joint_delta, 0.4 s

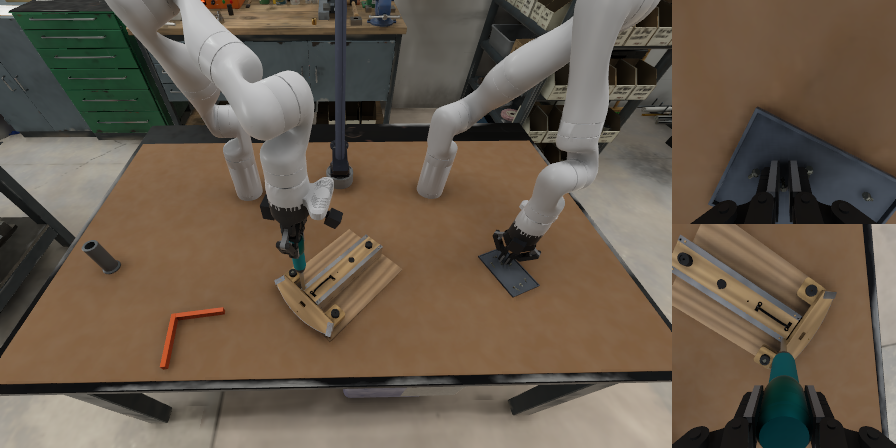R joints 3 32 -42 81 21 76 32, 488 -108 256, -1 -1 -100, 98 -22 -1, 34. L joints -30 35 -6 124 10 21 57, 379 483 28, 0 1 -100, 66 75 0, 7. Camera 879 -33 772, -65 1 -76, 2 100 0

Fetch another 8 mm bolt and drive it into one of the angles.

R501506503513504482497466 L500505501501501494500495
